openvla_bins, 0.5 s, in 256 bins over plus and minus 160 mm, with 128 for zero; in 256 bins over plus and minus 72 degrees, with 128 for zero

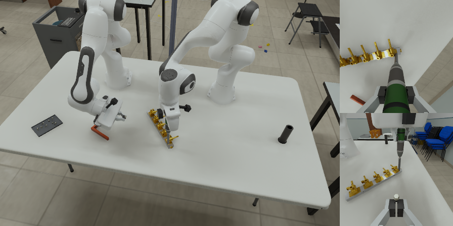R -241 24 1249, 93 36 11, -18 70 -69, 3. L -7 40 1175, -1 69 72, 26 70 -67, 31. Camera 1075, 2 -70 -72

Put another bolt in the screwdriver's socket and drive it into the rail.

128 128 128 128 128 128 0 129 113 113 128 128 128 1
